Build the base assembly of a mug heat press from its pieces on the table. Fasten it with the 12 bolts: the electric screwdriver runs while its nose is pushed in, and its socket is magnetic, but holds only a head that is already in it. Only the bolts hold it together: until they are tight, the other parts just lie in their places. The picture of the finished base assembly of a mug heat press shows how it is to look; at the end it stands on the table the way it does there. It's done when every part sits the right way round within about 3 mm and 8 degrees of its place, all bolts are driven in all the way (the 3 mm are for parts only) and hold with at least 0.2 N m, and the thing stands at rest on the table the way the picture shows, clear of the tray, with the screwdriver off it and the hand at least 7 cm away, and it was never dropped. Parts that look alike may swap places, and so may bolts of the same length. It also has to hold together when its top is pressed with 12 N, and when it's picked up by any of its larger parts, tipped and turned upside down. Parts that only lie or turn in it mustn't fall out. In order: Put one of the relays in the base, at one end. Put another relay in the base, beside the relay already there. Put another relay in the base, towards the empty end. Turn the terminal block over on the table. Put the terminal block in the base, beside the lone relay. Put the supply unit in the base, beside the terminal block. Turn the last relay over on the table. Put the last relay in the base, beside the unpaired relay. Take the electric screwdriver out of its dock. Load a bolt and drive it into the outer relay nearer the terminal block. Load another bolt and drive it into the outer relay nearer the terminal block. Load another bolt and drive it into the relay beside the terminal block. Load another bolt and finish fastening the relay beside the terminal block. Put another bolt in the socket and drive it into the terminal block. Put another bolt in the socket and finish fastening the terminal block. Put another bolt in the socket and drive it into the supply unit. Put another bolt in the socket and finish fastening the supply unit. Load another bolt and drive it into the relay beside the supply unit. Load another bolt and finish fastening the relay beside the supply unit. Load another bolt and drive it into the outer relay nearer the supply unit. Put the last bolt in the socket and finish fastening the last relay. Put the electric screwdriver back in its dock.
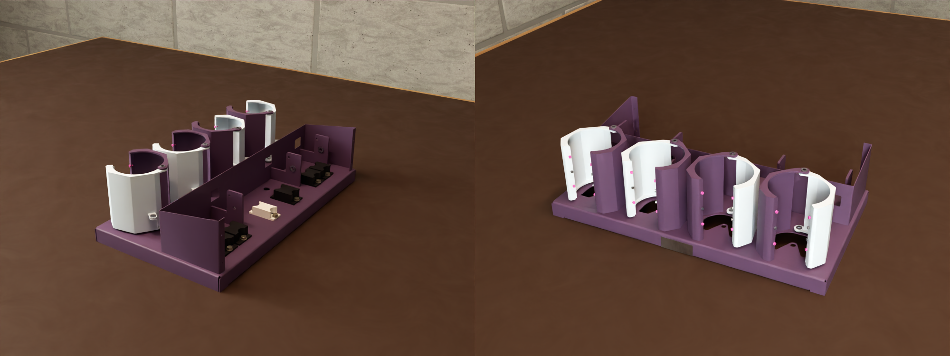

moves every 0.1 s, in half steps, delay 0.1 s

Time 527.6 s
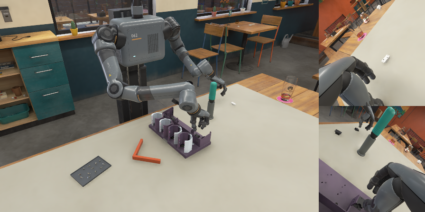C531 R546662469500600500580501560023t517527623i525566625m506566625r487540567e448618487 L596669572500600499400500493046t517485623i526422625m506422625r487460567e533611653

Lt500520501i502482501m500528472
Lt501521499i502478498m500528459
Lt500518497m500515464
hold
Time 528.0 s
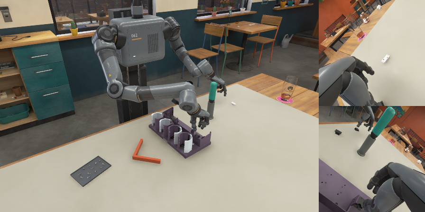C531 R546662469500600499580501560023t517527623i525566625m506566625r487540567e448618487 L596669572500600499400500493060t517503624i528403626m506451597r487460567e533611653

Lm500501492
Lm500500497
hold
hold
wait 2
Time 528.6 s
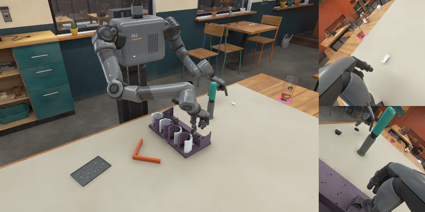C531 R546662469500600500580501560023t517527623i525566625m506566625r487540567e448618487 L596669572500600499400500493071t517513622i529395624m506456575r487460567e533611653

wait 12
L500498500502504499500t500488502i499509501
L500494500504510499500t500484500i498515501
L499488498506520498500t501483497i499514499e516474516
L499480498509534497500t500487491i499511493
L499474498513546494500t500487486i499512486
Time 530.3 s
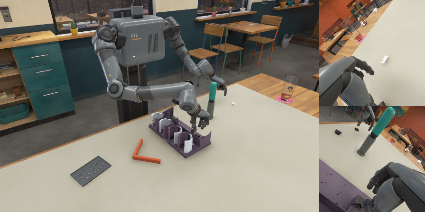C531 R546662469500600500580501560023t517527623i525566625m506566625r487540567e448618487 L596668572501600502400501501048t517498622i528409625m506456575r487460567e535609654

L499468498514554491500t500489488i499511486
L499466498515560488500t500490493i499510491e524424532
L499464496512562487500t500491497i499510496
L501464496510560486500t500495499i499506499
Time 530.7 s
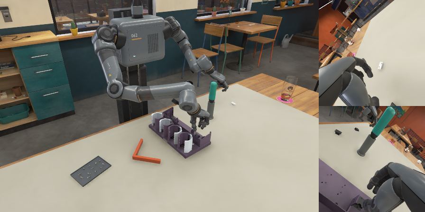C531 R546662469500600500580501560023t517527623i525566625m506566625r487540567e448617487 L597661572511599511409506540026t517483608i527424610m506456575r487460567e540595661

L501464496509560484500t500497500i499505500
L503462497509562482500t500499500i500503500e507420519
L505462496505562483500t500499500i500503500
L506462494503560484500t500498500e474468516
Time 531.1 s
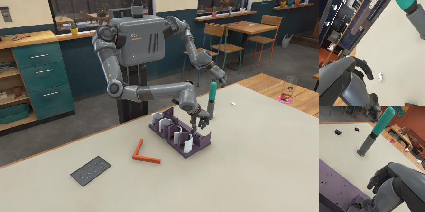C531 R546662469500600500580501560023t517527623i525566625m506566625r487540567e448618487 L597653571528596510438510577017t517477608i526431609m506456575r487460567e542578665

L510462492502558482500t500500499e450512515
L514464493498554482500t500497499i499504499m500500498r500500498e457522511
L516472492497550484500t501494498i500507497m500500497r500500497e479510505
R500500500 L518476492497544486500m500500497r500500497e498500501
